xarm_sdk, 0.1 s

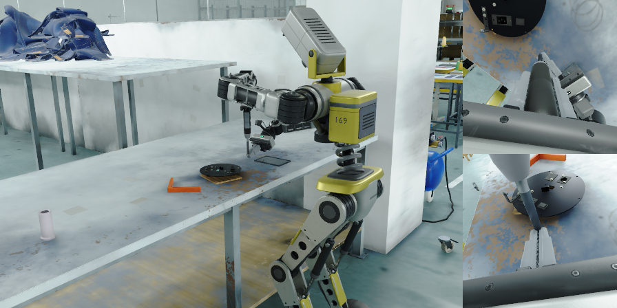R 467 -86 64, 8 89 -46, 100 -9 0, 1. L 466 -73 207, 0 -1 -100, 52 -85 1, 30. Base. Camera -794 1528 649, 62 -73 -27, -77 -64 -3
right.set_servo_cartesian([466.6, -85.6, 63.7, -179.7, -62.9, 84.7])
right.set_gripper_position(8)
left.set_servo_cartesian([466.0, -72.7, 207.0, 179.6, 0.4, 31.4])
left.set_gripper_position(234)
base.move(0.0, 0.0, 0.0)

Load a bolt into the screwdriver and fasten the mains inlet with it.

right.set_servo_cartesian([466.6, -85.4, 63.8, -179.7, -62.8, 84.6])
right.set_gripper_position(0)
left.set_servo_cartesian([465.8, -72.9, 207.9, 179.6, 0.6, 32.0])
left.set_gripper_position(157)
